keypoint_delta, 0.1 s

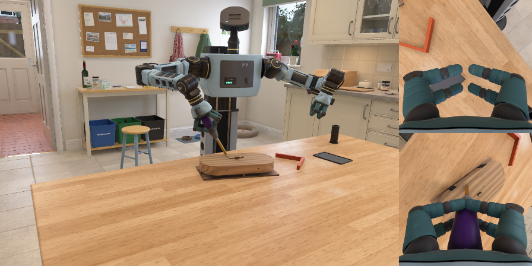R 61 310 1250, 48 88 1, 84 -46 -28, 0, tips 19 -7 104, 19 6 103, -19 13 107, -19 -13 108. L 569 295 1497, -33 94 7, 20 0 98, 8, tips 19 12 109, 19 -12 109, -19 -12 109, -19 12 109. Base. Camera 1228, 1 25 97, 100 -2 0

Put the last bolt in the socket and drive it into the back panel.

R491501499508496501507495501t500505496i500492494m500485487r500516487 L500500499502501506500501497t500500500i500500500m500500500r500500500 B500500500
